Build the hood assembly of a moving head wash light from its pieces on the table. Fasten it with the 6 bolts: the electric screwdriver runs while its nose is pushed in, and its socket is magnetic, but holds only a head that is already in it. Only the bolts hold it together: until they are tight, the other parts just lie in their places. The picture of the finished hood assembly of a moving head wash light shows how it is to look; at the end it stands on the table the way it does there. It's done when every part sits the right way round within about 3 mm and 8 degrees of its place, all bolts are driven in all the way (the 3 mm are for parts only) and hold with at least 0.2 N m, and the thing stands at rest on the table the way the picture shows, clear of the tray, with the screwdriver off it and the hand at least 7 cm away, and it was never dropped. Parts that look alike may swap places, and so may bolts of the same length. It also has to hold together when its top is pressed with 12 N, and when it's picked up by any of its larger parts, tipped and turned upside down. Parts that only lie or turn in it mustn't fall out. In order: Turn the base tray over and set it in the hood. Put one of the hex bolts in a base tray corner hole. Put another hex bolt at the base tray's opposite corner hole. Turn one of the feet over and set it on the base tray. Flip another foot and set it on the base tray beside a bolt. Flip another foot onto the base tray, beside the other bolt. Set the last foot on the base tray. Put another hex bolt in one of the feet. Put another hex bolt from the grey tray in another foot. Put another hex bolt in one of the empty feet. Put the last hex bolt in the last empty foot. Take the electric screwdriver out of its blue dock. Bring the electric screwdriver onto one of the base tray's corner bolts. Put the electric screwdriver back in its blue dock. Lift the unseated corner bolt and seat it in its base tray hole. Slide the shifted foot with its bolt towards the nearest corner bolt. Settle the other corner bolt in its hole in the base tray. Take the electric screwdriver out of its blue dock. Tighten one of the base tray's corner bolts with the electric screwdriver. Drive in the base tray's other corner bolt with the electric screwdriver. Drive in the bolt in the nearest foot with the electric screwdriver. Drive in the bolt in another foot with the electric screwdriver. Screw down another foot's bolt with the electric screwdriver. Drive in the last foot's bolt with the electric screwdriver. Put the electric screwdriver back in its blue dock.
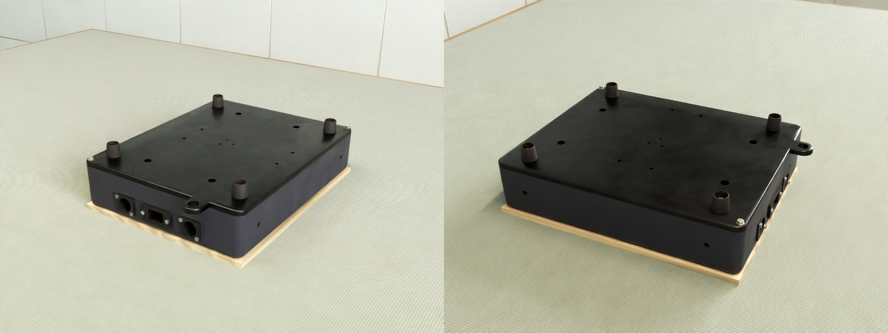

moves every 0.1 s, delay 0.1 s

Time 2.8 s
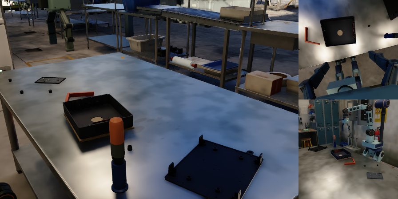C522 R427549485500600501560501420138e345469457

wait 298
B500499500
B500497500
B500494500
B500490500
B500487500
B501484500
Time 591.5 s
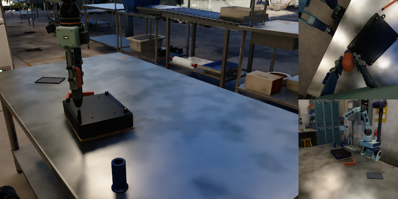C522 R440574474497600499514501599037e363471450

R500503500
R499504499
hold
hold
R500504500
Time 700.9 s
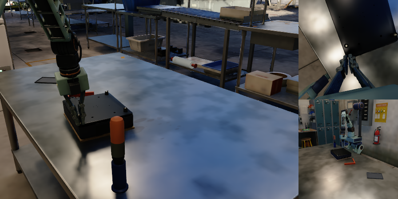C522 R439610473500599517592494538004e433481397

R500498500500518505500
R501499499500518505500
R501499499500518505500
R500499499500518505500
R500499499500517505500
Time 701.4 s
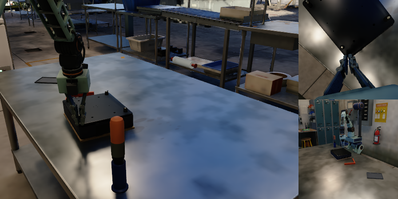C522 R440610473497598517600502508004e433481397

R501499499500517505500
R501499499500518505500
R501499499500514503500
R500499500500501500500
R500499500500488497500
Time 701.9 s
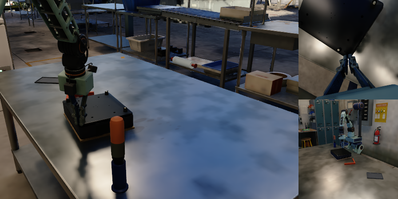C522 R440610473493598518596512475004e432481397

R500499499501483495500
R500499499501482495500
R500498499501482495500
R500499499500484495500
R500499499500490497500
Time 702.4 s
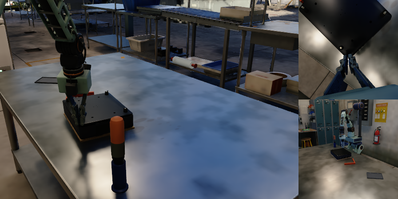C522 R440610473496598518600504501004e433481397

R500499499
hold
hold
hold
hold
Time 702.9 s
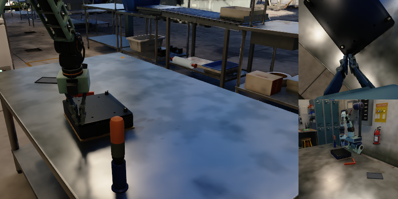C522 R440610473497598517599502510004e433481397

hold
hold
hold
hold
hold
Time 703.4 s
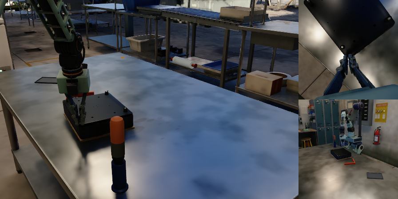C522 R440610473497598517599502510004e433481397

hold
hold
hold
hold
hold
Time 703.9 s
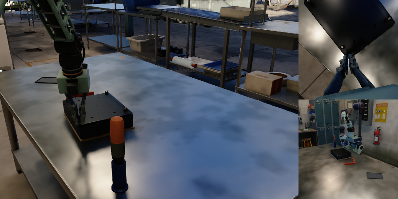C522 R440610473497598517599502510004e433481397

hold
hold
hold
hold
hold
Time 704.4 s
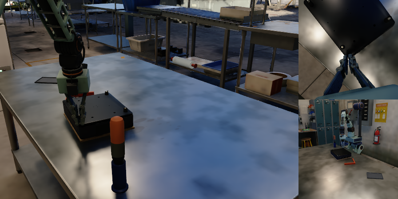C522 R440610473497598517599502510004e433481397

hold
hold
hold
hold
hold
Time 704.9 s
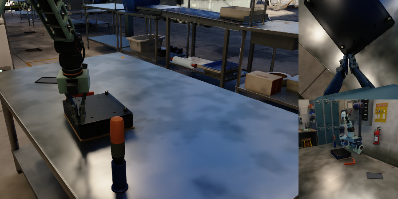C522 R440610473497598517599502510004e433481397

hold
hold
hold
hold
hold
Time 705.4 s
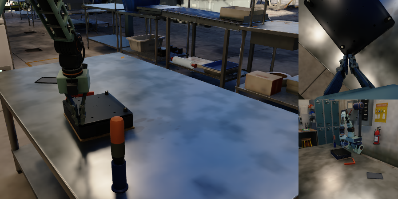C522 R440610473497598517599502510004e433481397

hold
hold
hold
hold
hold
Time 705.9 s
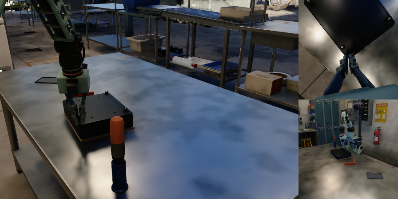C522 R440610473497598517599502510004e433481397

hold
hold
hold
hold
hold
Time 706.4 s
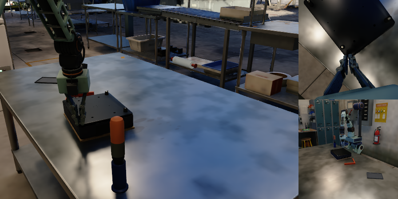C522 R440610473497598517599502510004e433481397

hold
hold
hold
hold
hold
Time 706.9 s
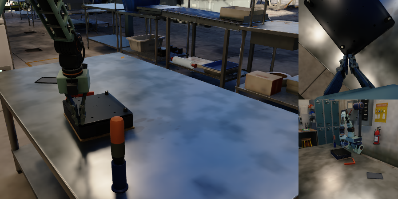C522 R440610473497598517599502510004e433481397

hold
hold
hold
hold
hold
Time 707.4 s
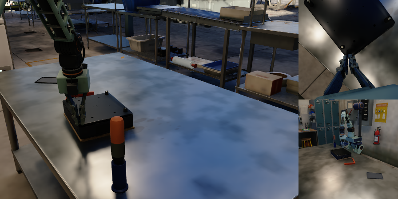C522 R440610473497598517599502510004e433481397

hold
hold
hold
hold
hold
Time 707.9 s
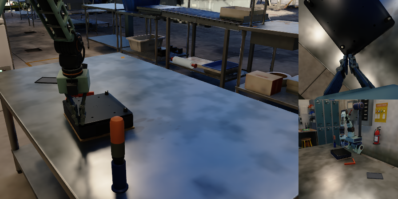C522 R440610473497598517599502510004e433481397

hold
hold
hold
hold
hold
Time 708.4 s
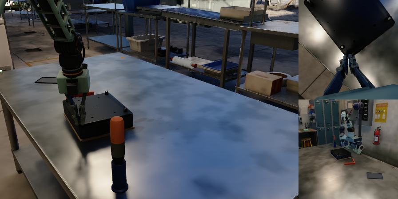C522 R440610473497598517599502510004e433481397

hold
hold
hold
hold
hold
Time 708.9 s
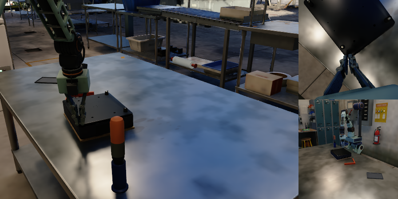C522 R440610473497598517599502510004e433481397

hold
hold
hold
hold
hold
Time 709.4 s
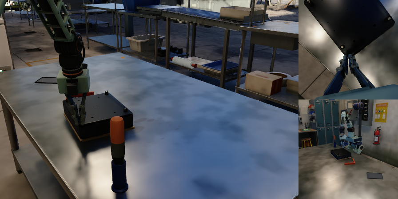C522 R440610473497598517599502510004e433481397

hold
hold
hold
hold
hold
